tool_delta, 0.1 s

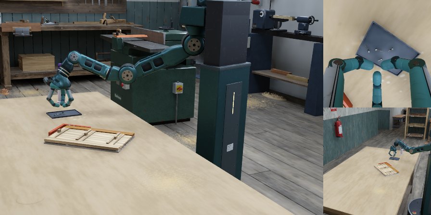R -466 546 2015, 0 100 0, 84 0 54, 18, tips 0 -17 137, 15 9 136, -15 9 137. Base. Camera 593, 1 26 97, 100 -3 0

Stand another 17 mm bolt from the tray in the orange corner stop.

R514493524500500498501t500500500i500500500m500500500 B500500500
